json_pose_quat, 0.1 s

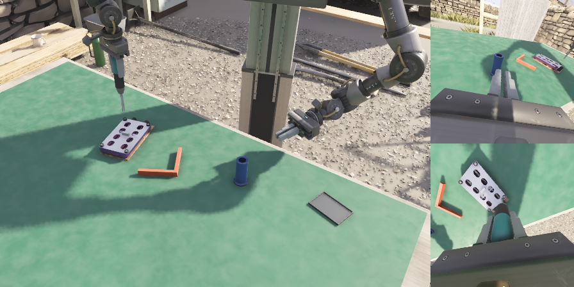R 272 -484 245, 0 0 -100, -53 -85 0, 33. L 322 106 123, 70 -70 -17, -71 -71 0, 7. Base. Camera 1385 147 926, -76 -19 -63, -25 97 2
{"right": {"position": [0.272, -0.484, 0.245], "rotation": [0.001, 0.961, -0.277, -0.001], "gripper": 0.033}, "left": {"position": [0.322, 0.106, 0.123], "rotation": [0.246, 0.708, -0.294, 0.593], "gripper": 0.007}, "base": [0.000, 0.000, 0.000]}

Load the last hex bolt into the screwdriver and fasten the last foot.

{"right": {"position": [0.264, -0.488, 0.242], "rotation": [0.001, 0.961, -0.278, 0.000], "gripper": 0.000}, "left": {"position": [0.323, 0.107, 0.122], "rotation": [0.246, 0.707, -0.293, 0.594], "gripper": 0.009}}
